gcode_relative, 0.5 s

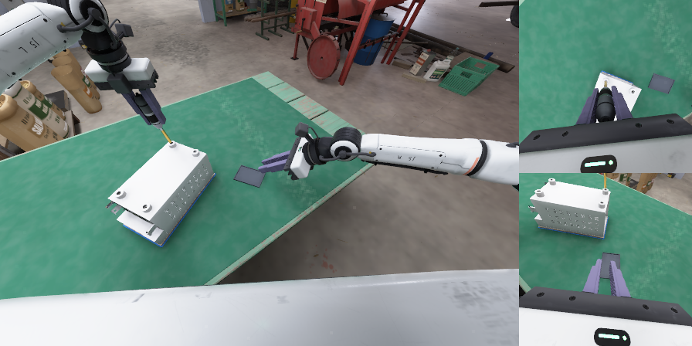R 497 -40 138, 31 68 -67, 90 -43 -1, 20. L 604 292 258, 13 0 -99, 3 -100 0, 30. Base. Camera 143 -4 593, 58 -3 -81, -5 -100 0

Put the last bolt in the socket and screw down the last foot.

T2 G91 G1 X2.7 Y-0.3 Z-3.9 A0.0 B1.5 C0.0 S0.0
